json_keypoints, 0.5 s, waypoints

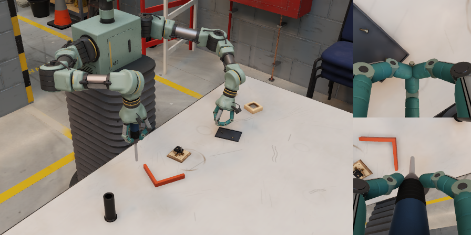R 522 -363 274, -3 8 -100, -82 -57 -2, 24, tips 0 -21 145, 16 10 144, -18 10 145. L 560 150 65, -7 -33 -94, 13 -94 32, 0, tips 0 7 133, 6 -4 133, -6 -3 134. Base. Camera 1404 -1256 1204, -51 65 -56, 78 62 2
{"right": {"points": [525.5, -372.3, 393.5, 540.2, -350.6, 274.4, 504.0, -375.7, 273.5], "thumb": [0.0, -20.6, 144.7], "index": [16.2, 9.7, 144.1], "middle": [-17.9, 10.3, 144.7]}, "left": {"points": [568.0, 189.8, 178.1, 561.4, 140.5, 68.4, 558.8, 159.3, 61.9], "thumb": [0.0, 7.4, 133.3], "index": [6.2, -4.1, 133.4], "middle": [-6.2, -3.5, 133.7]}, "base": [0.0, 0.0, 0.000]}

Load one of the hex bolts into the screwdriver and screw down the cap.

{"right": {"points": [507.7, -253.2, 404.1, 516.3, -222.1, 287.6, 492.2, -238.7, 285.1], "thumb": [-2.0, -2.6, 136.6], "index": [-2.8, -0.5, 133.1], "middle": [8.5, -6.2, 126.3]}, "left": {"points": [520.6, 180.1, 163.8, 523.1, 88.6, 85.6, 510.3, 99.6, 74.9], "thumb": [0.0, 2.4, 129.7], "index": [0.2, -0.1, 129.4], "middle": [0.0, -0.2, 129.2]}, "base": [0.0, -0.3, 0.000]}
